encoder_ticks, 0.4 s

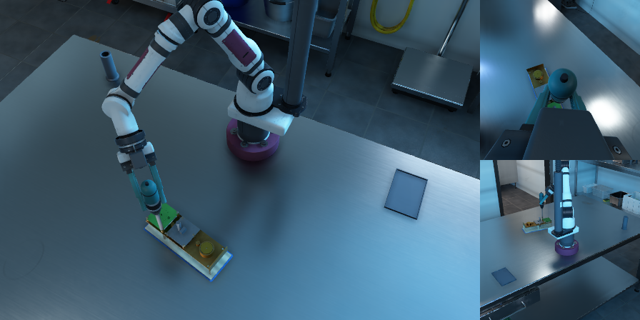R joints 30 23 107 33 64 -130, 426 -70 212, 41 49 -77, 76 -64 0, 37. Camera 804 348 1128, -52 -25 -82, -44 90 0
2391,2304,3270,2427,2779,574,37

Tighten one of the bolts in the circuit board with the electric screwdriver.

2391,2309,3274,2433,2772,567,0
